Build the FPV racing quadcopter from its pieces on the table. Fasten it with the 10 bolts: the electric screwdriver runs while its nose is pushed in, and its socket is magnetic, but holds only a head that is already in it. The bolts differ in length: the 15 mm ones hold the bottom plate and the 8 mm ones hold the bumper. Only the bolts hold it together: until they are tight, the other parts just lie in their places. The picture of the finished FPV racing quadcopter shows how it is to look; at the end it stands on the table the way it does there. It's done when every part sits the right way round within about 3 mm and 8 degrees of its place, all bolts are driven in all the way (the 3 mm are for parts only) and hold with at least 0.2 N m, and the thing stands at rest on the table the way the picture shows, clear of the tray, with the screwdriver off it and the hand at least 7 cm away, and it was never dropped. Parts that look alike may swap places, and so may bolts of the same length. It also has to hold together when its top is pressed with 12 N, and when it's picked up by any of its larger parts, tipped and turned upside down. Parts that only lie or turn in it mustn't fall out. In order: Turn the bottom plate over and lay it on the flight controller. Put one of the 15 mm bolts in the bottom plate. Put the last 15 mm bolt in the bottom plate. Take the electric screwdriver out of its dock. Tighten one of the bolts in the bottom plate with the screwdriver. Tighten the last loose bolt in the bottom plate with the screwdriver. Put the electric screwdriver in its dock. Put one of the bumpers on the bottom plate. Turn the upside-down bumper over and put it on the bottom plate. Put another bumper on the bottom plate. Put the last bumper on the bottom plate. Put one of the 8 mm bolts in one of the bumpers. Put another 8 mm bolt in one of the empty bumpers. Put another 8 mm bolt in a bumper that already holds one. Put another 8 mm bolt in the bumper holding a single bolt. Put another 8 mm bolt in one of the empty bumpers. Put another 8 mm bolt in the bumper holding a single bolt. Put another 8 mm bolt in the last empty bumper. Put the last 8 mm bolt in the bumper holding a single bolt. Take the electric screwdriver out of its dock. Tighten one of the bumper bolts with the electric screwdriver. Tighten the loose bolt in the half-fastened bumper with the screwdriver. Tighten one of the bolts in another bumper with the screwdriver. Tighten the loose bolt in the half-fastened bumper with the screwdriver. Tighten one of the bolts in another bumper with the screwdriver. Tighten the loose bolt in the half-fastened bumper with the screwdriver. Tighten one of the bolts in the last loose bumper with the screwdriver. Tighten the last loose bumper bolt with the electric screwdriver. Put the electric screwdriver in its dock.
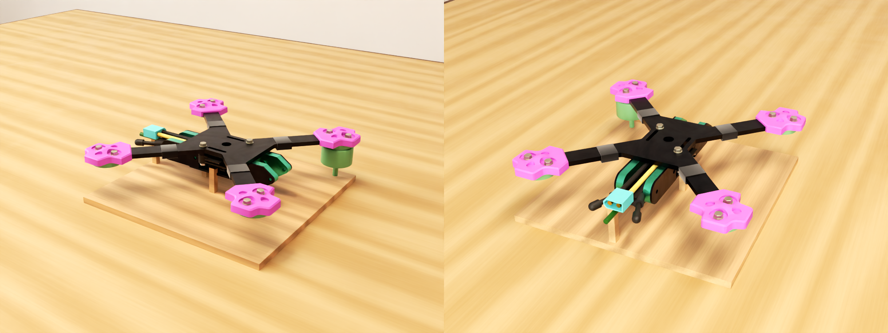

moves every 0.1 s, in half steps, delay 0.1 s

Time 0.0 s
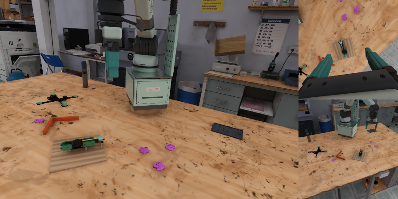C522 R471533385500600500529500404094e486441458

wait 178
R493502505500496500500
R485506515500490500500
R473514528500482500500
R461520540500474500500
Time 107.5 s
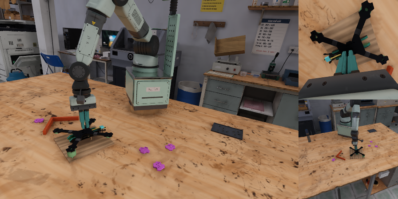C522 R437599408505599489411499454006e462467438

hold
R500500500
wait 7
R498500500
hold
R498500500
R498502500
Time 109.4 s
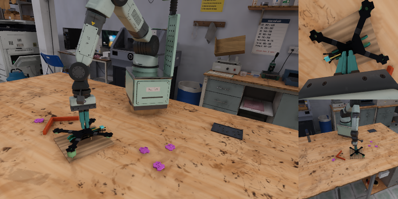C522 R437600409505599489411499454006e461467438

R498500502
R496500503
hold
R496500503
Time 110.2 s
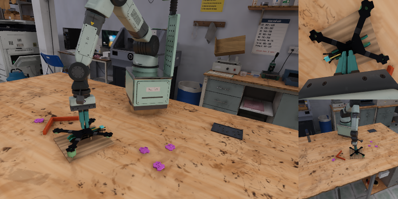C522 R437599409505599489411499454006e462467438

R502506498520500510500
R502506498523500512500
R501508496523500512500
R503508495523500514500
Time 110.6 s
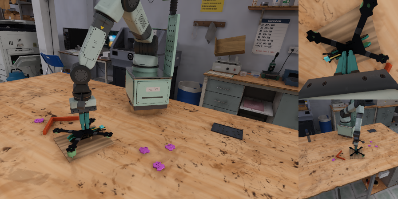C522 R437600409499600502411500454006e475472430

R503508495521500512500e572548463
R501504496518500511500
R501504496514498507500
Re523518491
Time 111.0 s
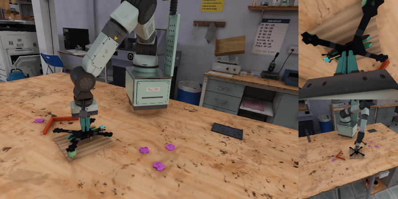C522 R437602408490598518411499454006e489481422

R502500498500500500500
hold
hold
hold
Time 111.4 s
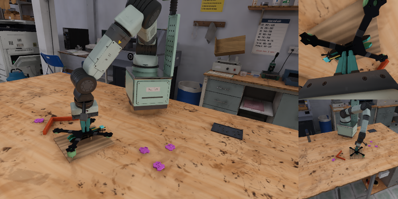C522 R437602408488597521412499453006e492483421

R500500500500500500515
R500500500500500500505
hold
hold
hold
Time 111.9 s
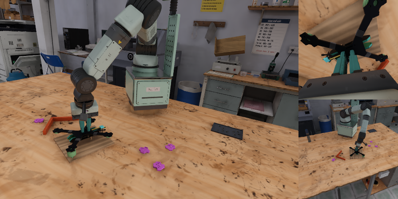C522 R437602408488597521412499453011e492483421

hold
hold
hold
hold
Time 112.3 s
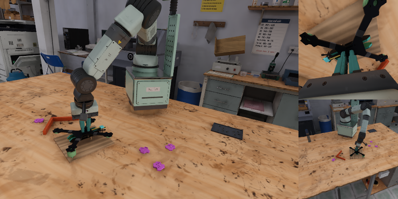C522 R437602408488597521412499453011e492483421

hold
hold
hold
hold
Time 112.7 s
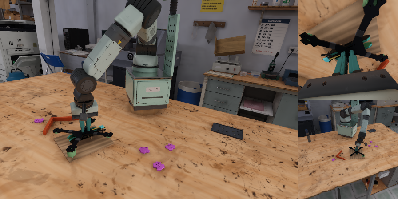C522 R437602408488597521412499453011e492483421

hold
hold
hold
hold
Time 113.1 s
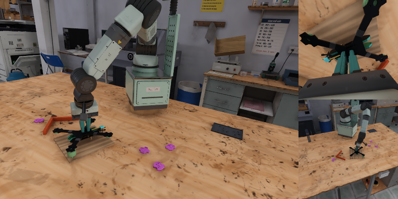C522 R437602408488597521412499453011e492483421

hold
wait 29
R500498500
R500496500
R502490500
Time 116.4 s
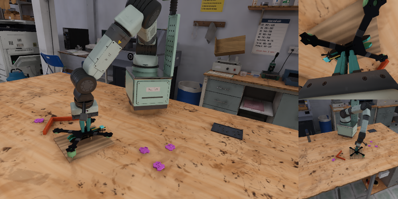C522 R437602408489597521412499453011e492483421

R508484500500498498500
R519478504499496494500
R540474508498490490500
R563472510499486484500
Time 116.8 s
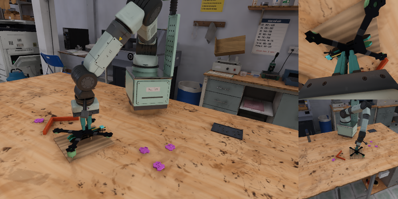C522 R440598409491598520412501452011e493478424

R588472513498482478500
R602476518497478474500
R606482521496476472500
R608484521498476472500
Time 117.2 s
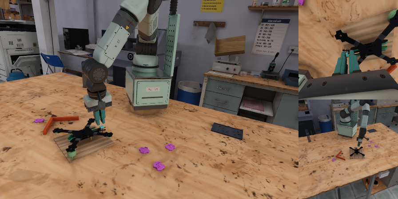C522 R456593411501598518420511442011e495469428

R610484519498476472500
R609484517496476472519
R607486517496476470500
R607490517498476470500
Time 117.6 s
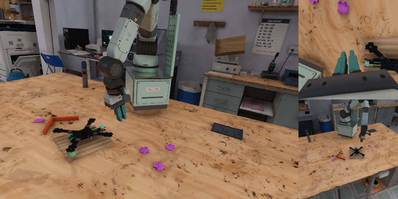C522 R478590415517597517434524429011e495461434

R606492518498476472500
R606494518498476472500e507496503
R606496519496476472500
R604498518496478472500
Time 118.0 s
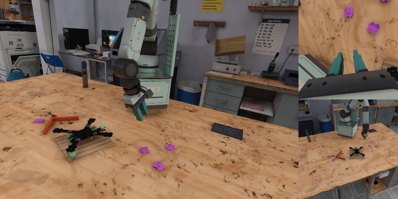C522 R503588419535592521457535417030e496459436

R606498519496478472500
R604500520498476472500
R606506519498476470500
R604510520496476470500e507532476
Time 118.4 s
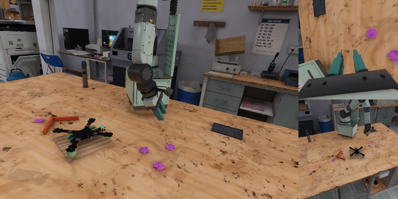C522 R525588423548584526479540411030e496462434

R604510522496476472500
R604508522496476472500
R604510522496478472500
R600512521496478472500
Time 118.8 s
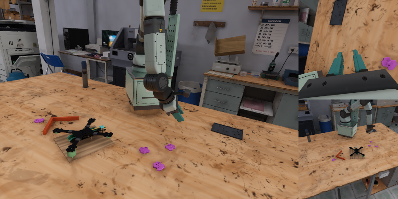C522 R547590428559574533503539408030e499470428

R602514522498476472500
R600516521498476472500
R600520521496478472500e535566471
R602524520496478472500
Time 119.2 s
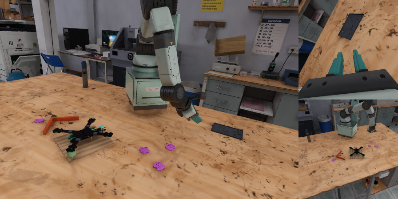C522 R565593432565564542523536410030e503479423

R604524520496476472500
R604528520496476472500
R600530523496478472500
R595532524497480474500
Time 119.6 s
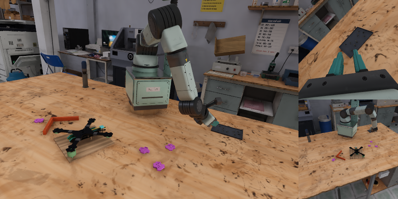C522 R587598436568551552544528415030e513494419

R582530520498482478500
R566528515498486482500
R542520508498492488500
R526512505498494492500
